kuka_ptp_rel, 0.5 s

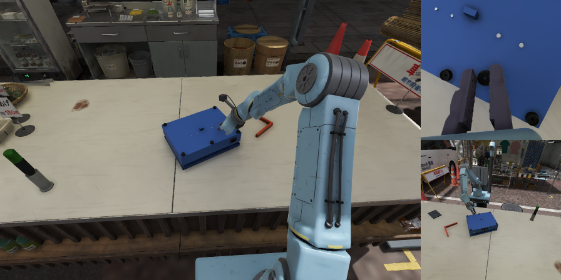R joints 15 43 20 100 44 34 63, 653 95 136, 33 58 -75, 87 -49 0, 16. Torso joints 474. Base. Camera 20 180 703, 69 -4 -72, -6 -100 0

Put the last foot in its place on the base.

PTP_REL {A1 -15.35, A2 7.28, A3 -8.03, A4 -18.17, A5 -5.33, A6 3.77, A7 14.28}
GRIP(11.4)
